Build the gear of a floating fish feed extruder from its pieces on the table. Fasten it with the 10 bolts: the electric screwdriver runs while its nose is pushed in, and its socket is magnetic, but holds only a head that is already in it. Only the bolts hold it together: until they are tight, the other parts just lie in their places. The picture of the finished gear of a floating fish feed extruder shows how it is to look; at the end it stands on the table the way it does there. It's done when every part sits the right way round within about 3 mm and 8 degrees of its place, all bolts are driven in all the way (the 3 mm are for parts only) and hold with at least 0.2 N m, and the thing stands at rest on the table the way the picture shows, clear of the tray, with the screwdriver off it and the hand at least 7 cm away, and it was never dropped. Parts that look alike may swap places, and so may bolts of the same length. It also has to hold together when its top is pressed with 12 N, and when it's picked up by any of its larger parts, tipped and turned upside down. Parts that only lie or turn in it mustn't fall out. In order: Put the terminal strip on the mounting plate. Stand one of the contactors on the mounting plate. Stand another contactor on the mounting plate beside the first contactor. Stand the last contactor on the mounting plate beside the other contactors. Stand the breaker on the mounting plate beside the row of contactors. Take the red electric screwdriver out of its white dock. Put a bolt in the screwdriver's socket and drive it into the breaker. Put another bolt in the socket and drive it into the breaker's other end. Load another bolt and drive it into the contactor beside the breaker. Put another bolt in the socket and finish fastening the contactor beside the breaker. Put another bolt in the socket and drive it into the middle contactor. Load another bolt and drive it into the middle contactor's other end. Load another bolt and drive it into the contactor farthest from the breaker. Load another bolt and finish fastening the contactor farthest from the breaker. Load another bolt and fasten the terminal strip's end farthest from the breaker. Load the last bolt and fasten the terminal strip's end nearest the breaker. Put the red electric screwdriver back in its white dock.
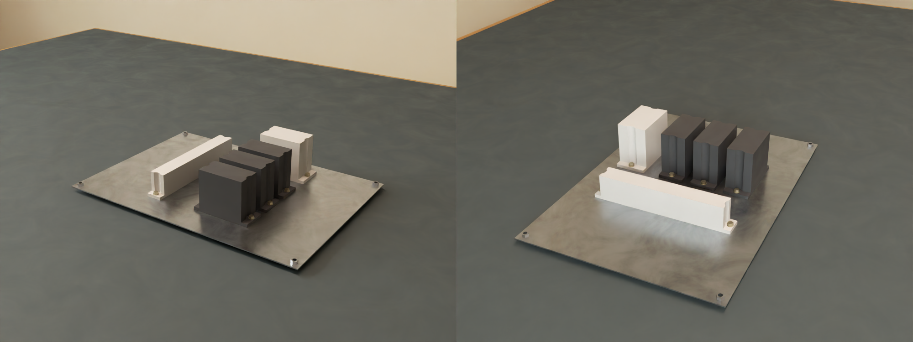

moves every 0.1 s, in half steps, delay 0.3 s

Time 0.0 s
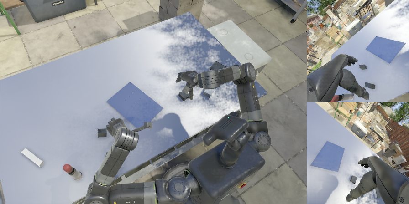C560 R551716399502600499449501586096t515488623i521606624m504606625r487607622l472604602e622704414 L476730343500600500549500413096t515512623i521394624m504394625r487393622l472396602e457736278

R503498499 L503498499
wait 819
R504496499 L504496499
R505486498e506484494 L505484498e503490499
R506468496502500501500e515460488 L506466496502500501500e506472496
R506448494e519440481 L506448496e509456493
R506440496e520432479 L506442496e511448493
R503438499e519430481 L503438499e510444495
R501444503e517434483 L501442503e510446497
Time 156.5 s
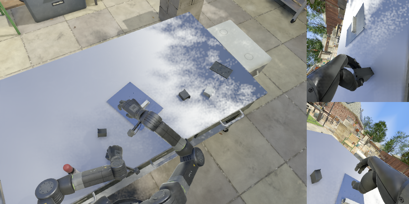C560 R477744380471591530435459564031t515524624i524570625m506570625r490541566l478539559e561759324 L458796336455589506486500401024t515474624i524434626m507435625r490457556l478458550e402750282

Lt501485496
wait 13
L501486498
R501498498 L501466498
R498498495499496504500t500498501i500501501m500502500 L499444497500504500500
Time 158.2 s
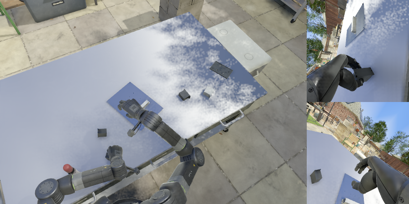C560 R477744380471591530435459564031t515524624i524570625m506570625r490541566l478539559e561759324 L458796336455589506486499401024t515474624i524435626m507435625r490457556l478458550e402750282

R494494487496490511500 L495426496501510498500
R485488478493480519500t500496500i500503500m500504500 L484418497504522495500
R475484470492470529500 L474416495508536490500
R468482465490462535500t500497500i500503500m500503500 L465420492508548488500e405462469
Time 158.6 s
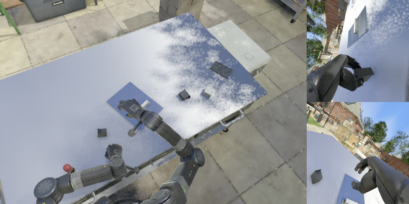C560 R476744380469591528434458563033t515523624i524571625m506571626r490541566l478539559e561759323 L458789336455589507484499401024t515474624i524435626m507435625r490457556l478458550e402748283

R466482463489460538500t500496500i500504500m500503500 L463424491509552486500t502485496
R466482463487460538500t500496500i500504500m500504500 L462426493509554486500
R464482462486460540500t500495500i500505500m500505500 L461428495510556484500
R464482462488460540500i500503500m500503500 L461428497510556484500m499507498
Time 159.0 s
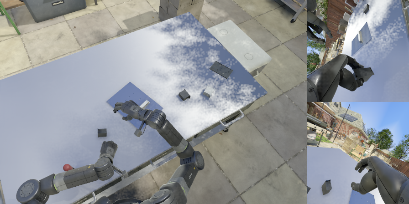C560 R471741374448584514431448551040t515519624i524574625m506575626r490541566l478539559e561762320 L453773336465591521460506409024t515474624i524435626m507435625r490457556l478458550e389741280

R464482464488460540500t500495500i500505500m500504500 L460428499509554486500i499508497
R464484464489460538500i500503500 L460428499509554486500t501485496
R464484464487460538500t500495500i500505500m500505500 L460428499510556484500
R462484463487460538500i500503500 L458426498508556484500
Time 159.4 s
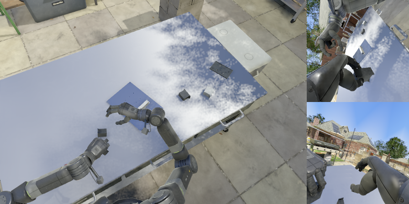C560 R463738366426567490435434538050t515514625i524579625m506580626r490541566l478539559e555770318 L446759336485592537430516430024t515474624i524435626m506435626r490457556l478458550e370735269

R460484463489460538500t500494500i500505500m500506500 L458426498508554484500
R459486465489460538500t500497500m500503500 L460426499510554484500
R461486465487462536500t500495500i500505500m500505500 L462430499510554484500
R468486472490468528500 L464436500509550486500
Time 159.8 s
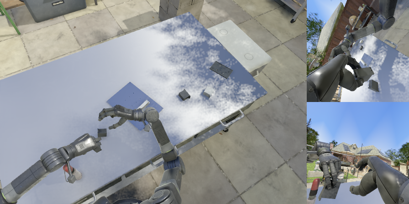C560 R455734359418544464446421528060t515509625i524584625m506585626r490541566l478539559e541777317 L440746336508590543412527462024t515474624i524435625m506435626r490457556l478458550e359729259

R479490480493480519500t500496500i500503500m500503500 L472444501507544487500
R489494488496488511500 L481458500505534491500
L492476497502518494500
R499496496
